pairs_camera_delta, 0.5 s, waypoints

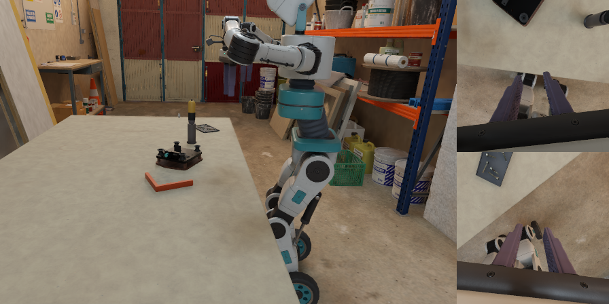R 95 -393 1821, -4 95 32, 64 -23 73, 39. L 2 -243 1377, -4 95 32, -36 -31 88, 40. Base. Camera 491, 4 -95 -32

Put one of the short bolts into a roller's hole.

R: position x=-19 y=+4 z=-15 rotation rx=+0.1 ry=-3.0 rz=-1.1 | L: position x=+8 y=+7 z=-19 rotation rx=+0.1 ry=-2.9 rz=-1.0 | base forward=+3 left=+0 turn_left=-1.2
